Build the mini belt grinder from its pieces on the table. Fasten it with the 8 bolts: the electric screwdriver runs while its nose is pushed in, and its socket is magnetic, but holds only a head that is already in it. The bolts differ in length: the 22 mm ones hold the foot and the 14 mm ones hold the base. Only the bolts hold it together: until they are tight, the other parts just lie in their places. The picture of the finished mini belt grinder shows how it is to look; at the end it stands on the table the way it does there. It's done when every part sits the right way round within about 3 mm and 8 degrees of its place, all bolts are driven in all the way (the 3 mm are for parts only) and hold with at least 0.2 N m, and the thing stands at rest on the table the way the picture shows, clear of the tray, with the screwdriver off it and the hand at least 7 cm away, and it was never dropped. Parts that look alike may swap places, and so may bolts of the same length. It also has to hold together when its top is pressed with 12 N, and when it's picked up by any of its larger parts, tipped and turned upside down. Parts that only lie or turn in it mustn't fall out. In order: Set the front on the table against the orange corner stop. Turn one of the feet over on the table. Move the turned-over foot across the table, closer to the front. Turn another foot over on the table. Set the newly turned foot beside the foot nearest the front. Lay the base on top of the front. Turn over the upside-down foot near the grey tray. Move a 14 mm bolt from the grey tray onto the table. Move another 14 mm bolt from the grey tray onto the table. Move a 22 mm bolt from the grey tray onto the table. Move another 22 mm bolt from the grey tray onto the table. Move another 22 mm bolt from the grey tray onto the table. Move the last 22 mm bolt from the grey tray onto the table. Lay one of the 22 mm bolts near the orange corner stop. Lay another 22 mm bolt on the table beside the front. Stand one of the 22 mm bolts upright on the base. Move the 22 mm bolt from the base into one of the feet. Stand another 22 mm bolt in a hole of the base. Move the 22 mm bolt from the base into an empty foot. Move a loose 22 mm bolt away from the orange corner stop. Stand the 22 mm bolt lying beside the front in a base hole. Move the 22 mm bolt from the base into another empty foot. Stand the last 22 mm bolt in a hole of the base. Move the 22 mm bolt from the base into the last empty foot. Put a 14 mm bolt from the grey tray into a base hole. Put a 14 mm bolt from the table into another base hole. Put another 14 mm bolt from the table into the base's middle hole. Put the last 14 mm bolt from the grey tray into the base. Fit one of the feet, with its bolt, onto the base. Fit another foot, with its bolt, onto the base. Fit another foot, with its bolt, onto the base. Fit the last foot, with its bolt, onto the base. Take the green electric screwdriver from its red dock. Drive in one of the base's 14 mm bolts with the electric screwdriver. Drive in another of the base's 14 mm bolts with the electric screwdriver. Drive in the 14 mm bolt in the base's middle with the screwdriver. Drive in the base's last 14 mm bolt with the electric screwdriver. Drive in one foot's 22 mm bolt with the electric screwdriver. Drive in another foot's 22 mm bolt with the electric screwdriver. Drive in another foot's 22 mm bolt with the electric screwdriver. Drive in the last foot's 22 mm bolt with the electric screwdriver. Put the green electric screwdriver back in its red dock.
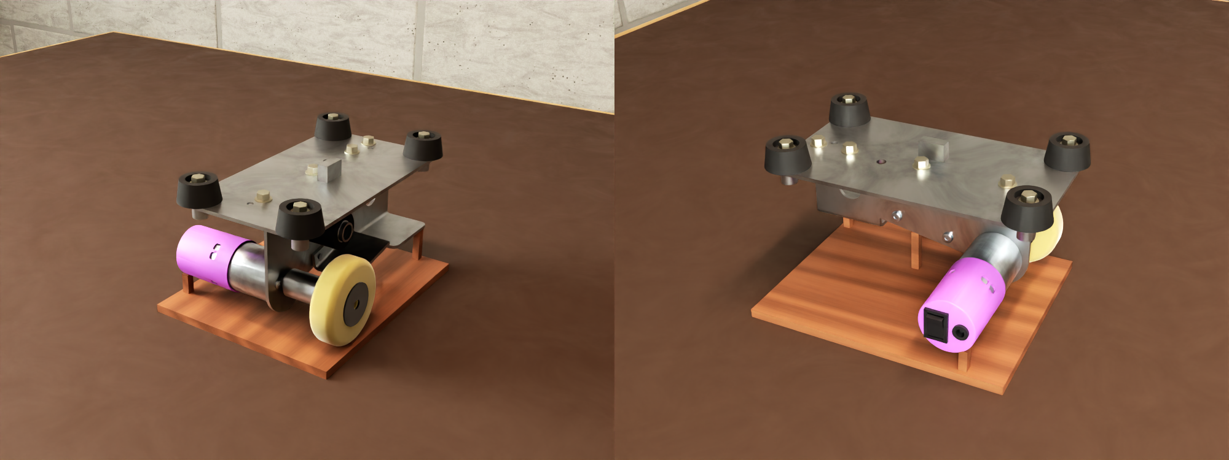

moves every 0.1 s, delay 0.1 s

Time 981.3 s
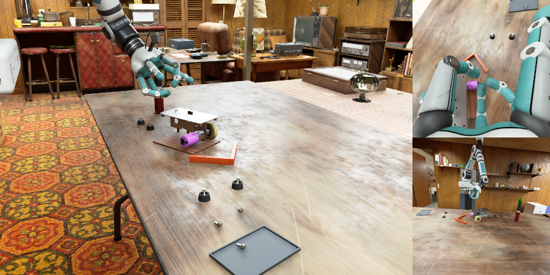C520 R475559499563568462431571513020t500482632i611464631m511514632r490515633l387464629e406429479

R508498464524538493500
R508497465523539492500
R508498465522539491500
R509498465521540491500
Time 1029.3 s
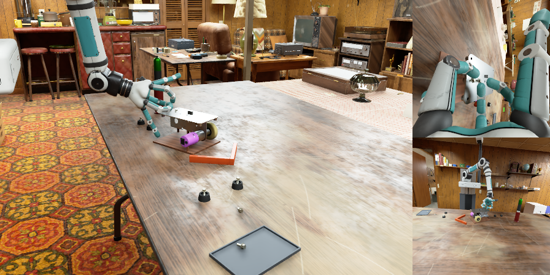C520 R470581547592537512526467409021t500482633i609465633m511515633r489515633l388464630e401462506

Ri504499496
hold
Ri504498496
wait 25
R499498498
R497494498
R495488498
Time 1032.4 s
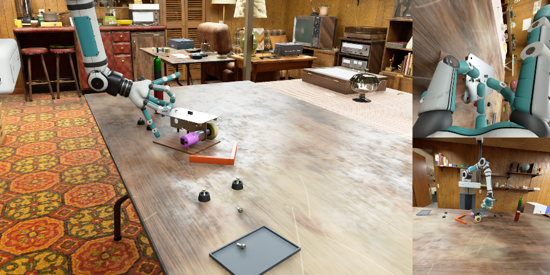C520 R470581547592537512526467409021t500482633i611464630m511515633r489515633l387463629e401461506

R486483497
R477480496502501500500
R478479490509507502500
R488480483519515504500
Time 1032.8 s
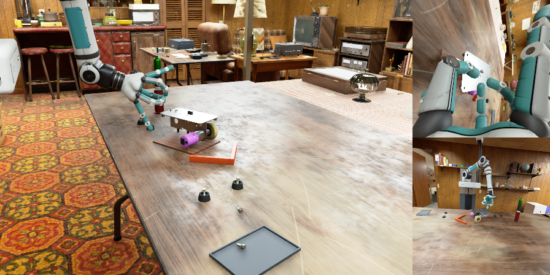C520 R463574546592538512525470408021t500482633i611464630m511515633r489515633l387463629e397455505

R499482478527523505500
R506484476532527506500
R510487473534529505500
R511491470534531504500
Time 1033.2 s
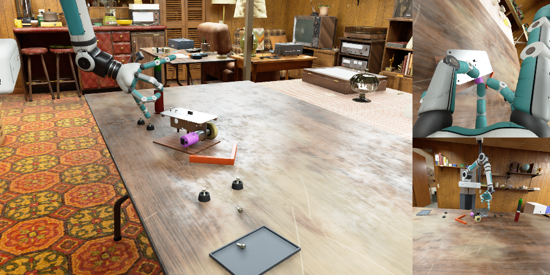C520 R463567536590544498492511401021t500482633i611463630m511515633r489515633l387463629e395447500

R512496469533532503500
R513499469533532502500
R513500469532533500500
R513498469531534498500
